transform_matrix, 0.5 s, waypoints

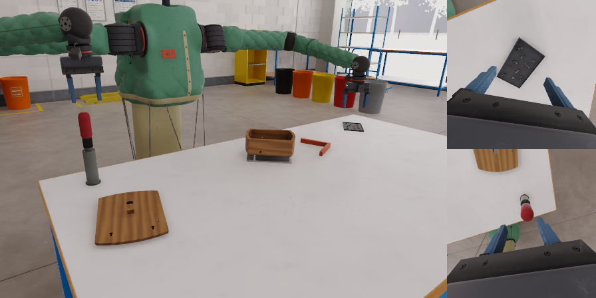R 534 -498 282, 0 1 -100, -11 -99 -1, 62. L 576 805 112, 0 0 -100, 50 87 0, 100. Camera 1578 -705 477, -78 53 -34, 56 83 1
right matrix: 0.994 -0.111 0.000 0.534 -0.111 -0.994 0.005 -0.498 -0.001 -0.005 -1.000 0.282; gripper: 0.062
left matrix: -0.868 0.496 -0.001 0.576 0.496 0.868 0.005 0.805 0.003 0.003 -1.000 0.112; gripper: 0.100

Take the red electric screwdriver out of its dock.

right matrix: 0.996 -0.092 0.000 0.533 -0.092 -0.996 0.003 -0.513 0.000 -0.003 -1.000 0.268
left matrix: -0.868 0.496 -0.001 0.577 0.496 0.868 0.005 0.805 0.003 0.004 -1.000 0.112
